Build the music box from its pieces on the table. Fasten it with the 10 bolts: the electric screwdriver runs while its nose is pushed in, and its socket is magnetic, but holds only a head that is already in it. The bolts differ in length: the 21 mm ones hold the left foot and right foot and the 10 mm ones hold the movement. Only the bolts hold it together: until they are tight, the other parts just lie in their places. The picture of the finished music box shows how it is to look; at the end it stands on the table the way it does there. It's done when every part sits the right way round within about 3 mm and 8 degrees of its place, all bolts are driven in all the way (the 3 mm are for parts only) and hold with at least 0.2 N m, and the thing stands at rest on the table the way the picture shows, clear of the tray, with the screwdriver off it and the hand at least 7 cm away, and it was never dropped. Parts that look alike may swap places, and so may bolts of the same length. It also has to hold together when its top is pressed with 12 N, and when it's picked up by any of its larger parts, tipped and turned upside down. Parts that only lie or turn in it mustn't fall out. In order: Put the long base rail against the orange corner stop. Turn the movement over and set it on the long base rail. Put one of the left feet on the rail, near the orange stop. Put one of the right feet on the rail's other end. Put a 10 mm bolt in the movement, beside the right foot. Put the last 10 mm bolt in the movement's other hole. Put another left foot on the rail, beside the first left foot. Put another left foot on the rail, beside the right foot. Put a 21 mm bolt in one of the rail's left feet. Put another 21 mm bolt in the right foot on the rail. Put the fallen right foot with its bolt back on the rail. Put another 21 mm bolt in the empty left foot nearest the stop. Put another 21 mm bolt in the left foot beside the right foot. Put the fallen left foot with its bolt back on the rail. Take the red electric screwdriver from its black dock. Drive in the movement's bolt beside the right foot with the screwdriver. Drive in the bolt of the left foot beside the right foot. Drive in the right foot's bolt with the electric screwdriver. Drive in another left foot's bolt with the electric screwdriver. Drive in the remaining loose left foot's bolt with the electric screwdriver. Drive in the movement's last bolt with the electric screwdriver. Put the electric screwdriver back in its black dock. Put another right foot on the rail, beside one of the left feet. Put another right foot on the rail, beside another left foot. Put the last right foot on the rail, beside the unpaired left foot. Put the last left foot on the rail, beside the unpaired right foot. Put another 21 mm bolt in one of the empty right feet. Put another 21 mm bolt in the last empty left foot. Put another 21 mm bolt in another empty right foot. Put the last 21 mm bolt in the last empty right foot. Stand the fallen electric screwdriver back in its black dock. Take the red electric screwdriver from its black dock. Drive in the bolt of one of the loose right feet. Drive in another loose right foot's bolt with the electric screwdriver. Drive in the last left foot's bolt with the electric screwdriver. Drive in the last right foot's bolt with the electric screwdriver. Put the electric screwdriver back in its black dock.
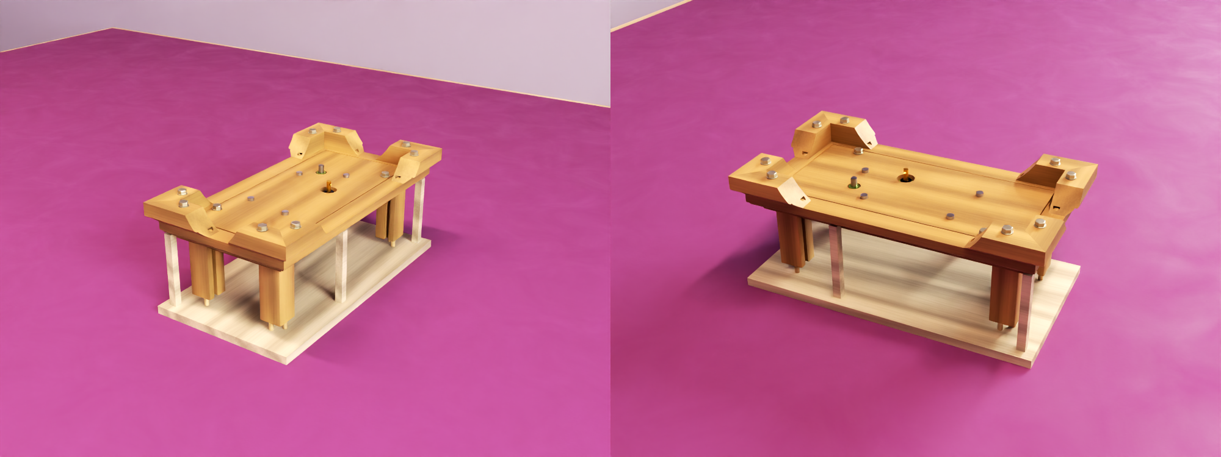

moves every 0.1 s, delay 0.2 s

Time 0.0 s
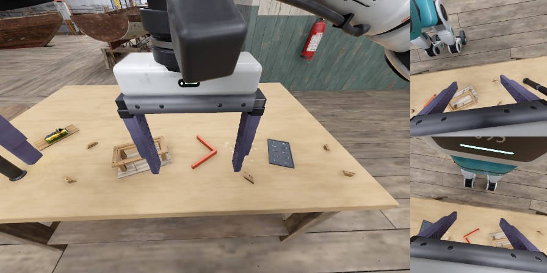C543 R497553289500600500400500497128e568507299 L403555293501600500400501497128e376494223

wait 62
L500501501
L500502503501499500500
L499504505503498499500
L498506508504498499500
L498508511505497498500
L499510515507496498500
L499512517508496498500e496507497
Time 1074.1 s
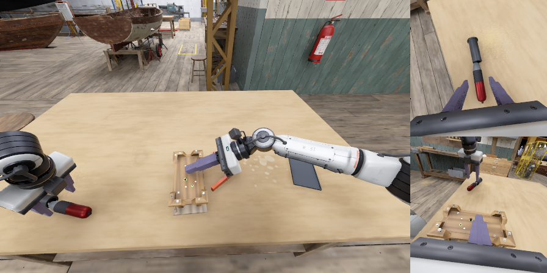C543 R487604322412546491490501600000e607560286 L393609295459591507520502598061e368542237

L500509500
L500505500
hold
hold
hold
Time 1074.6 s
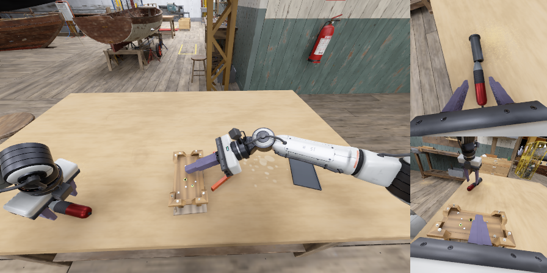C543 R487604322412546491490501600000e607560286 L392614295458591506519502598061e368543237

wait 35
L499502501
L497505501
L496509501
L494512502500501500495
L494513502
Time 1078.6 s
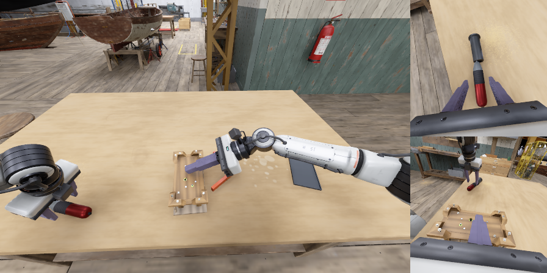C543 R487604322412546491490501600000e607560286 L391616295458591507519502598061e368543237

L494513501
L495512501501500500505
L495511501
L496508501
L497505501
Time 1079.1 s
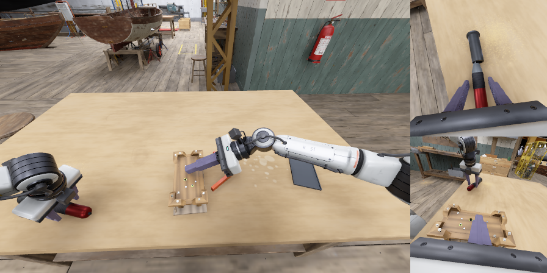C543 R487604322412546491490501600000e607560286 L388623296458591507519501598056e368544236

L498504500
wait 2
L500500500500500500460
L500500500500500500460
L500500500500500500460
hold
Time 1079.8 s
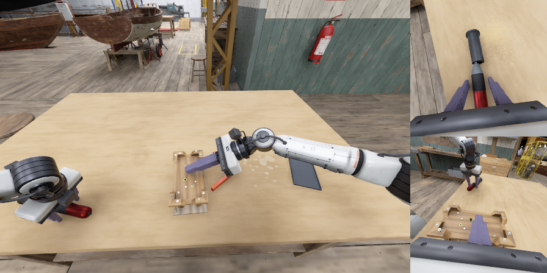C543 R487604322412546491490501600000e607560286 L387625296458591507520501598056e368545236

L500500500500500500460
L500500500500500500490
L500500500500500500490
L500500500500500500490
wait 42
L500499500499500499500
L500496500499500497500
L499492500499500494500
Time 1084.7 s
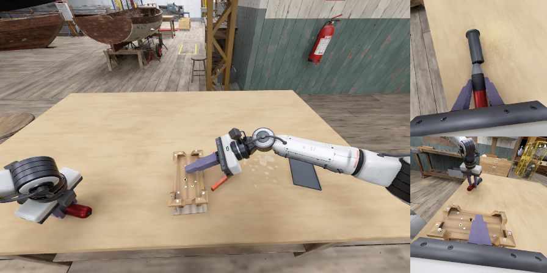C543 R487604322412546491490501600000e607560286 L387625296459591507520501598036e368545236

L497487500498500491500
L497482501498500488500
L495480501497499487500
L493478501497499487500
L491478502498499487500
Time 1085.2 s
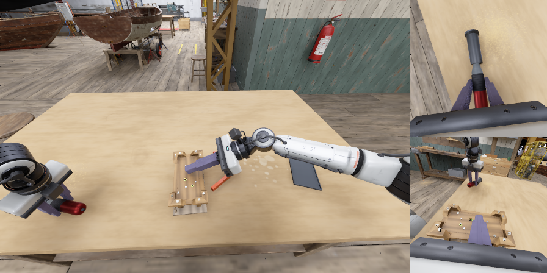C543 R480606321412546493492501600000e599561283 L379620298477597504523502597036e357540231

L490479502499498487500
L488479503500498486500
L488481503501497487500
L487483504503496487500
L487485504505495488500
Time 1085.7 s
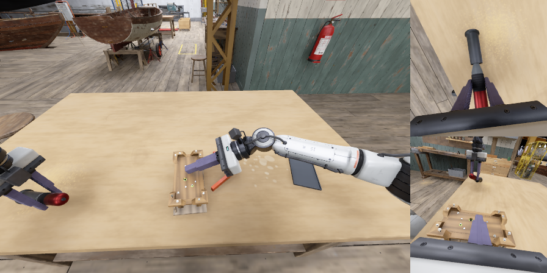C543 R487604322412546491490501600000e607560286 L383608297505600501519498598036e366535223

L487486504507493488500
L486488504507492489500
L486489503507492490500
L486490503507492490500
L485490503507492490500
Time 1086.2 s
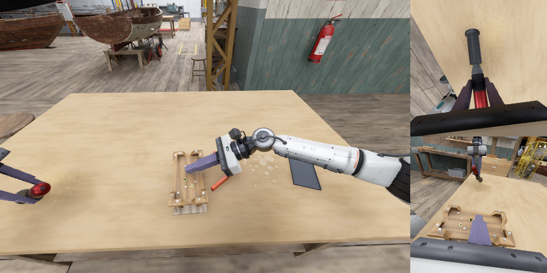C543 R487604322412546491490501600000e607560286 L378602299528595515506483598036e366531215

L484491504506491490500
L484492504505490490500
L484493503505490491500
L484494503505490491500
L483495503504490491500
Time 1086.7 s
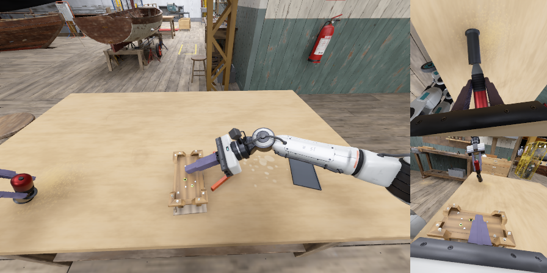C543 R486608322412546492491501600000e605564286 L371600302545584531487471595036e365533210

L483496503503489491500
L483497502503489491500
L483498502503489490500
L482499502502489490500
L483500502501489491500
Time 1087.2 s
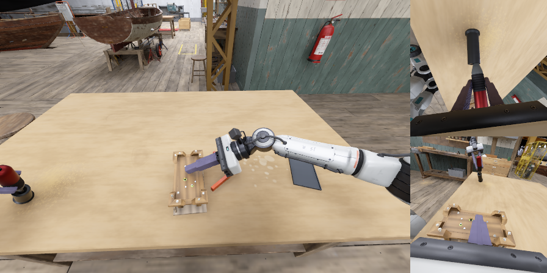C543 R486608322412546492491500600000e605564286 L365595304554569548464468588036e365532208

L483501502500488491500
L484502502500488490500
L484503501499489489500
L485504501499489489500e499506501
L487500504500489489500
